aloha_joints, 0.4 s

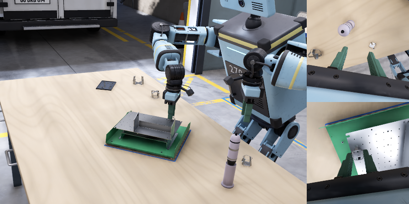R joints 118 23 -111 106 -92 70 -52, 441 -73 863, 0 1 -100, 71 70 0, 27. L joints 125 73 -88 126 100 -99 21, 381 330 1031, 0 0 -100, -55 -83 0, 50. Torso joints 429. Base. Camera 1233 1178 1546, -45 -81 -39, -89 46 6
[2.182, 1.266, -1.527, 2.206, 1.754, -1.721, 0.366, 0.46, 2.064, 0.402, -1.938, 1.849, -1.599, 1.216, -0.907, 0.25, 0.429, 0.000, 0.000, 0.000]

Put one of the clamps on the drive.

[2.182, 1.264, -1.527, 2.204, 1.755, -1.722, 0.366, 0.46, 2.057, 0.409, -1.942, 1.851, -1.605, 1.208, -0.910, 0.19, 0.429, 0.000, 0.000, 0.000]
